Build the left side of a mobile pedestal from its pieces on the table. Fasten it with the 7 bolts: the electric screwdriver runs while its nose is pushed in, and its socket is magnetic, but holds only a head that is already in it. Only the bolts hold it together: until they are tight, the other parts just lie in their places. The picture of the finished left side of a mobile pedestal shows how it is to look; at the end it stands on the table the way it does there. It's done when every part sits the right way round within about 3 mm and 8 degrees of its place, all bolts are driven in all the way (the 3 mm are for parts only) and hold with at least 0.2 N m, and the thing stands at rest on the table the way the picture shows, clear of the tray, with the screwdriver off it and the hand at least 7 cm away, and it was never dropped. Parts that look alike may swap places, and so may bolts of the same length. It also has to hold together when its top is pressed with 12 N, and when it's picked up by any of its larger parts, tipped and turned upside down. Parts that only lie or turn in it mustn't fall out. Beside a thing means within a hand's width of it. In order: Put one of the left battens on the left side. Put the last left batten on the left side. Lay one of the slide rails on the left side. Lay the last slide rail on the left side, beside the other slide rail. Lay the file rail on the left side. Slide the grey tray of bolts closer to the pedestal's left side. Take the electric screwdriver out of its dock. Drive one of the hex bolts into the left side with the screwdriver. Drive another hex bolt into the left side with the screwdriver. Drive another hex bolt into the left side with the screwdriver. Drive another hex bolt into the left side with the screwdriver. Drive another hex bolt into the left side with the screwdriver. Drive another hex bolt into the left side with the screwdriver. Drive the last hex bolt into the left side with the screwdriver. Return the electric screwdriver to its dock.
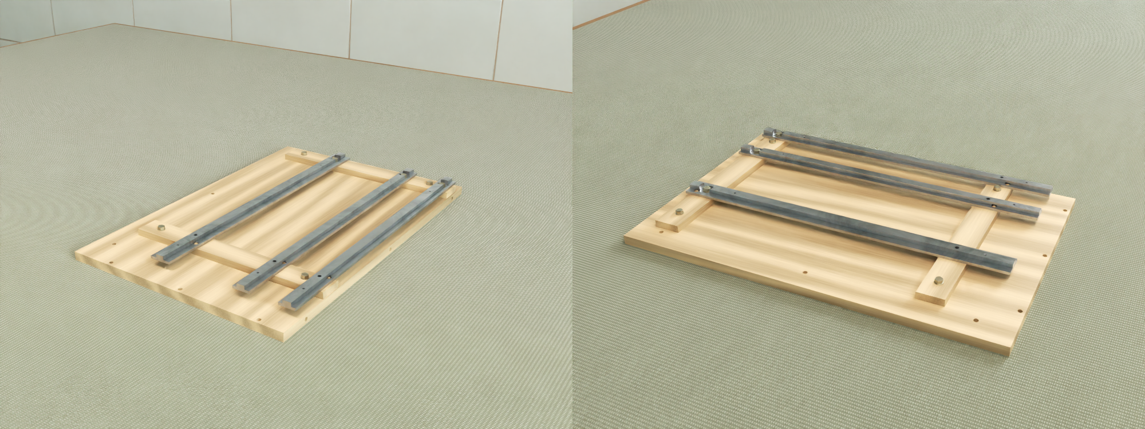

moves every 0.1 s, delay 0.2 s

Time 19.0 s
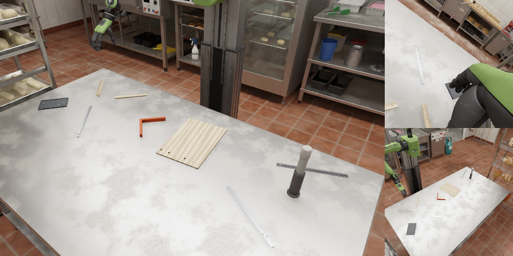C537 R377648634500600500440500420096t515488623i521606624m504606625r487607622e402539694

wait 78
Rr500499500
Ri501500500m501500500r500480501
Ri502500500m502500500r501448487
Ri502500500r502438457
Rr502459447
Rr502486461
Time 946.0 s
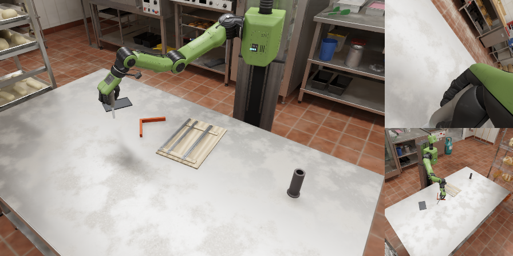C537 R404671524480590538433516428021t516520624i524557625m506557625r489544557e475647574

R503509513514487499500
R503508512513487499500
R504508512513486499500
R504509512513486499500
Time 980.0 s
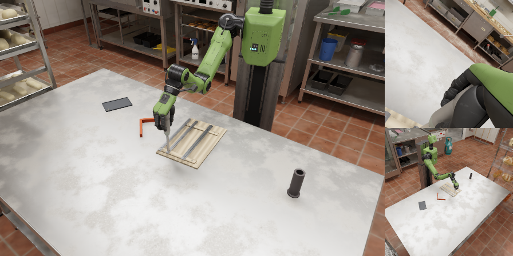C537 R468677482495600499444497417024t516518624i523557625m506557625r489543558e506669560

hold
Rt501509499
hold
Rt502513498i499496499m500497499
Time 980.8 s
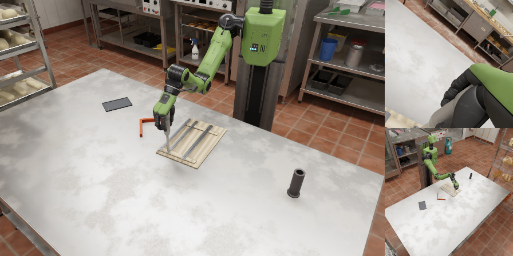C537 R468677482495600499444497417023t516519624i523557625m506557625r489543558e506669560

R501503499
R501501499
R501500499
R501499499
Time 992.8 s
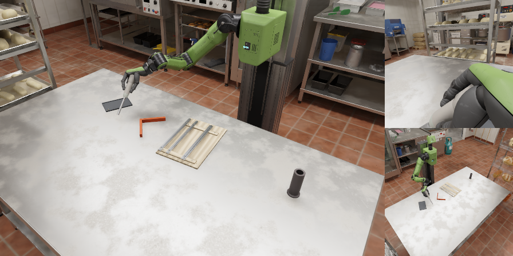C537 R410683577460573445412485545022t515520624i524557625m507557625r489543557e488675655

R491508534488508500500
R490507534488508499500
R490507532488507498500
R491508527489506498500
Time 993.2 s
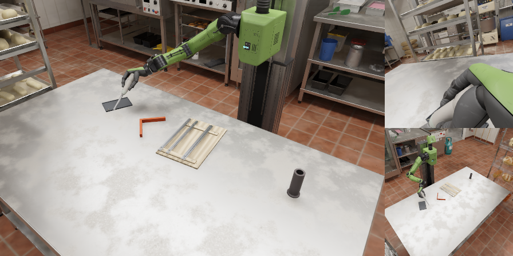C537 R406687591452561437418493556022t515520624i524557625m507557625r489543557e487663672

R494510522491505497500
R497512517493504497500
R499511511495502497500
R501510508497501497500
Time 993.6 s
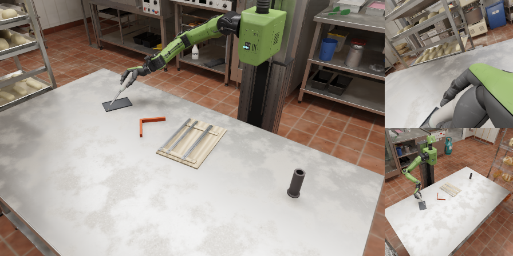C537 R402690601449553433422505563022t515520624i524557625m507557625r489543557e486653679

R502510506498501498500
R501507504498501498500t500521495
R501504502499500499500
hold
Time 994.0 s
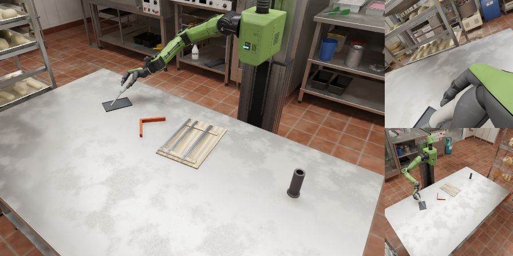C537 R402695604449552431424511564022t515520624i524557625m507557625r489544557e487653680

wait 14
Rt501521495
hold
hold
hold
hold
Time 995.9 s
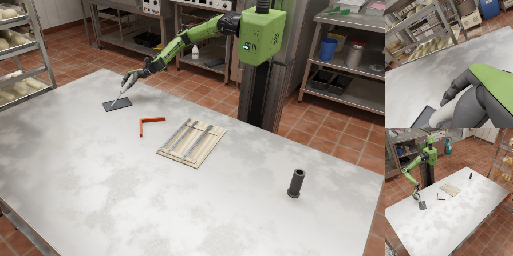C537 R402695605450551431424511564022t516520624i524557625m507557625r489543557e487653680

hold
R499499499500499500500
R497501496500498501500
R495502494501497501500
R495502494501497501500
R495501494501498501500
R496502495
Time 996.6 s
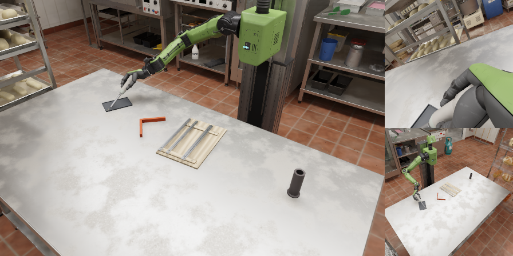C537 R401696603451551429422510561022t516520624i524557625m507557625r489543557e488657678

R498502496
hold
hold
hold
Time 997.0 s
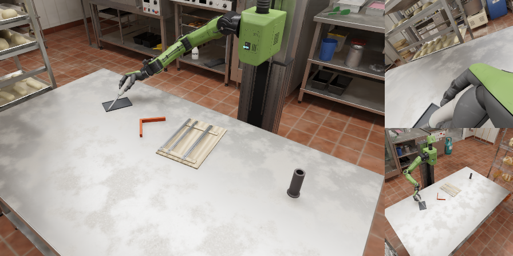C537 R399697601452551429421509560022t516520624i524557625m507557625r489543557e488660676

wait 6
R501500500
R500500499501500500500
hold
R500499498
Rt500521495
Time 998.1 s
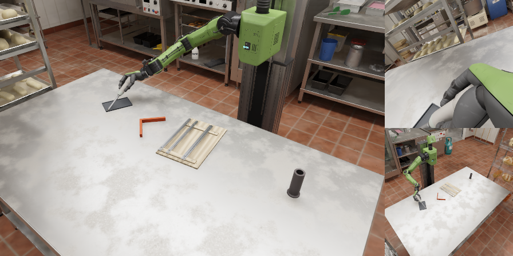C537 R399697601451551429421509561022t516520624i524557625m507557625r489543557e488661675

R501500498
R500500498501499500500
R500500498
R500500497
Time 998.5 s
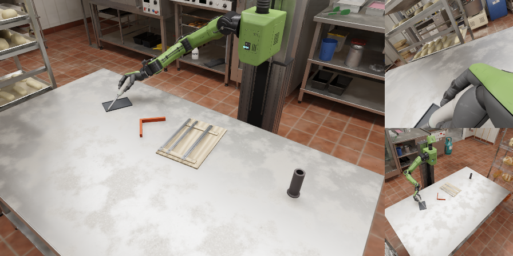C537 R399697600451551429421508561022t516520624i524557625m507557625r489543557e488661675

R500499496
hold
R499500497
hold
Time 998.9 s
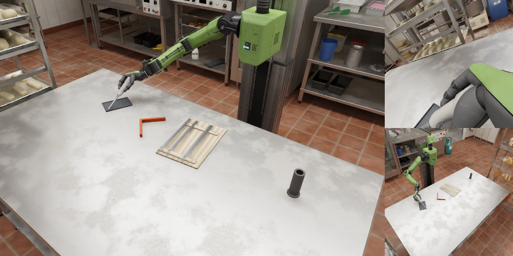C537 R398697600451552430421507560022t516520624i524557625m507557625r489543557e488662674

hold
hold
hold
hold
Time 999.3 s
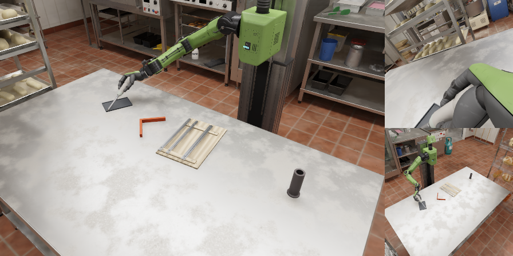C537 R398697600451552429420507560022t516520624i524557625m507557625r489543557e488662674

hold
hold
hold
hold
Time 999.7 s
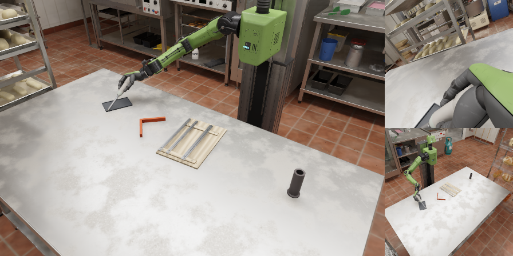C537 R398697600452552429420507560022t516520624i524557625m507557625r489543557e488662674

hold
R500499498501500500500
R500497498
R500496498
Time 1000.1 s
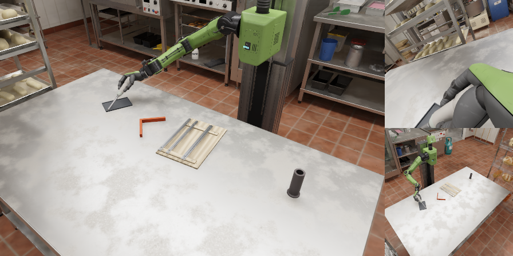C537 R398697599452552430420507560022t516520624i524557625m507557625r489543557e488662674

R499495498500499501500
R499495498m499493497
hold
R501498500500500500500
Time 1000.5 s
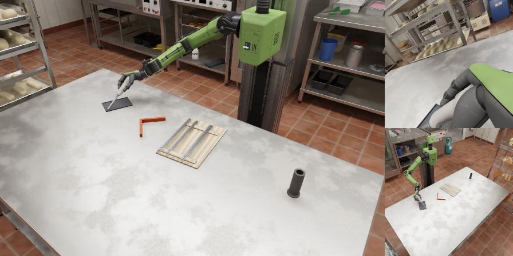C537 R398695599452552430420506560022t515520624i524557625m506557625r489544557e488662674

hold
R502498502
R502498503
R503498504
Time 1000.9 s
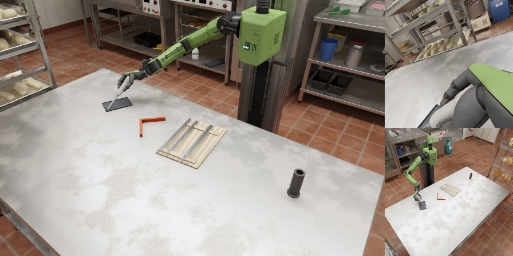C537 R398695599451552430420506560022t515520624i524557625m506557625r489544557e488661675

R505498504
R505499505499501499500
R504501505
R503501506499501499500
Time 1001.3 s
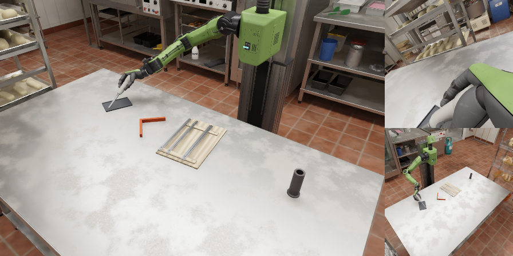C537 R399694601451552430420507560022t515520624i524557625m506557625r489544557e487658677

R502499508
R501499508
R501499507500500499500
R501500505
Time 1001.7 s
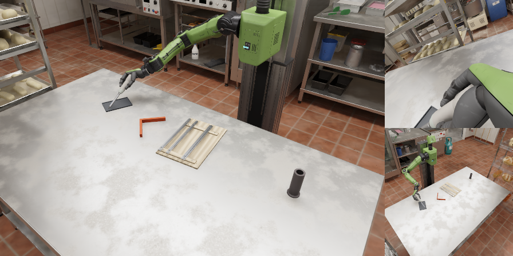C537 R400695604451552430421508560022t515520624i524557625m506557625r489544557e486653679

hold
hold
hold
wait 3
R500499500
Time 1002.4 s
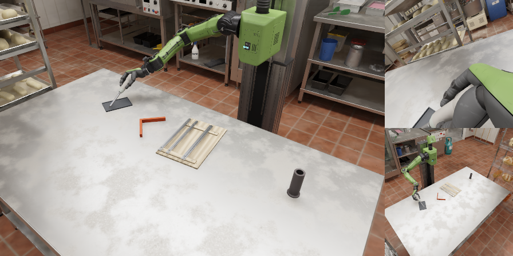C537 R400695605451552430421508561022t515520624i524557625m506557625r489544557e486651680

hold
hold
hold
R501499500500500500500
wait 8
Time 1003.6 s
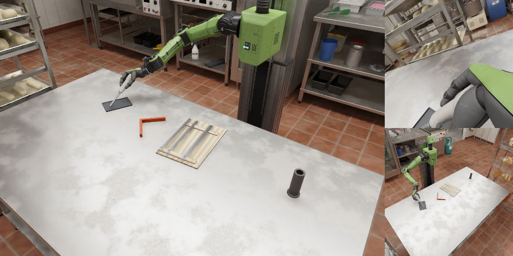C537 R400695605451552430421508561022t515520624i524557625m506557625r489544557e486652680

hold
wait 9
R501497498
R502493495501500501500
R503487490502499502500
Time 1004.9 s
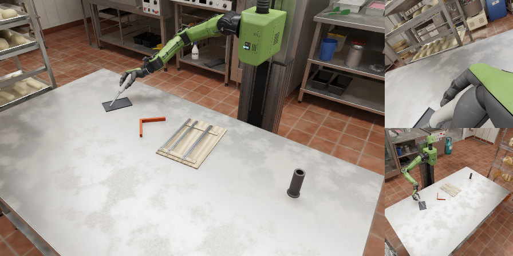C537 R400694605451552430421508561022t515520624i524557625m506557625r489544557e486652680

R505483485503498503500
R510481478505496504500
R518482469507494504500
R523486462508493503500
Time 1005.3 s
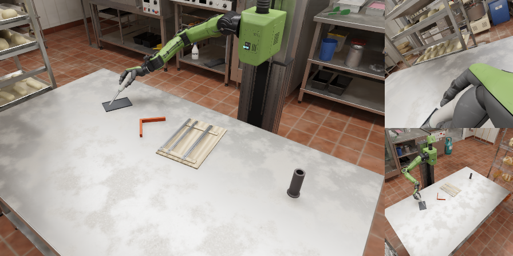C537 R402689599451553431419502558022t515520624i524557625m506557625r489544557e485654678

R524490459509493502500
R522492458509492501500
R520492457509491501500
R519491457510491500500
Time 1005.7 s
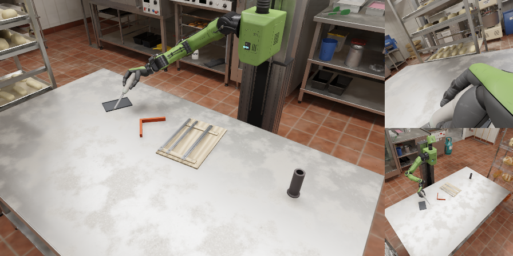C537 R411684582457560433413493550022t515520624i524557625m506557625r489544557e489669667

R519489457510490499500
R518488456511489499500
R517488456512488498500
R517488456512487498500
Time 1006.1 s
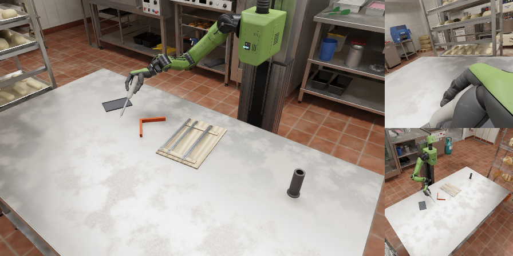C537 R419681565466570438407487535022t515520624i524557625m506557625r489543557e492681646

R518489455512485498500
R519489455511484498500i498492497
R519489457511484498500
R519489459510484499500
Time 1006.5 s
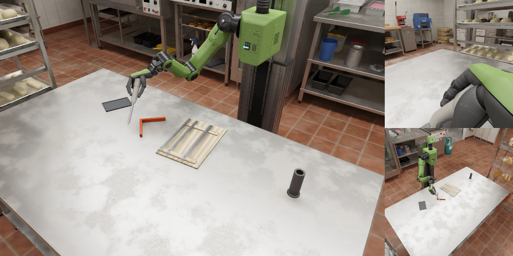C537 R427677546480581446402485514021t515520624i524557625m506557625r489543557e494684622

R519490461510483499500
R520491462510483499500
R519491463509483500500
R519492463508483501500
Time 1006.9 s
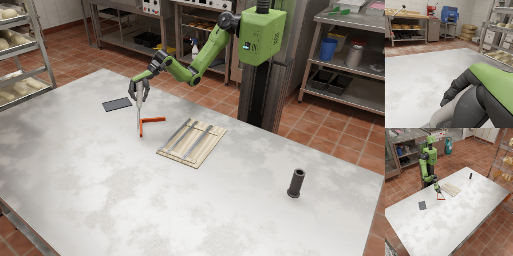C537 R435673530494589456402487488021t515520624i523557625m506557625r489543557e496680602

R520492464508483501500
R522493464507482501500
R523494464507482502500
R523495465506482502500
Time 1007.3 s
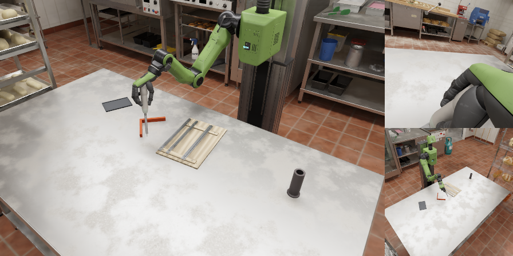C537 R443671516502594466408489462021t515520624i523557625m506557625r489543557e499674588

R524494466506482502500
R525494467506482503500
R527495468506482503500
R528497469505482503500
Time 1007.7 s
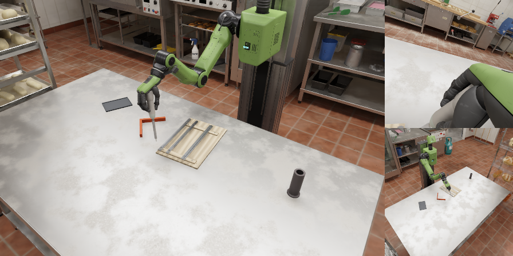C537 R453669502506597477422490439021t515520624i523557625m506557625r489543557e504668576

R528497470505482504500
R528498471505482504500
R529498472505482504500
R530498472504482504500
